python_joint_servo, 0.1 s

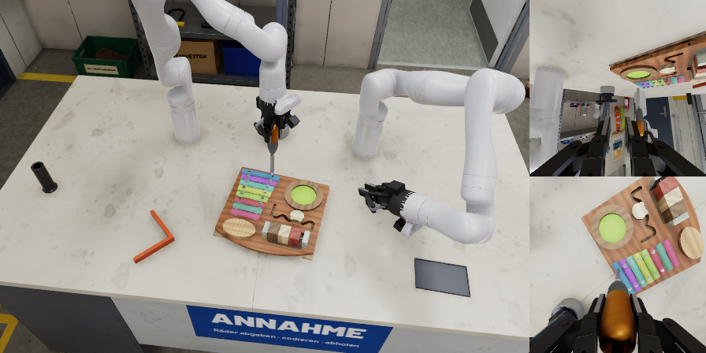R joints 17 27 -61 104 27 63 -37, 252 10 222, 1 2 -100, 76 -64 -1, 34. L joints -31 59 -26 80 -14 99 -35, 401 300 170, -64 -64 -42, 71 -71 0, 20. Camera 1191 87 1103, -65 -7 -75, -11 99 0
right.servo_j([0.302, 0.473, -1.062, 1.813, 0.465, 1.104, -0.654])
right.gripper.move(0.034)
left.servo_j([-0.546, 1.023, -0.454, 1.397, -0.244, 1.733, -0.609])
left.gripper.move(0.020)

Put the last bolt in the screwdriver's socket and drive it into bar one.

right.servo_j([0.307, 0.477, -1.057, 1.813, 0.471, 1.098, -0.657])
right.gripper.move(0.000)
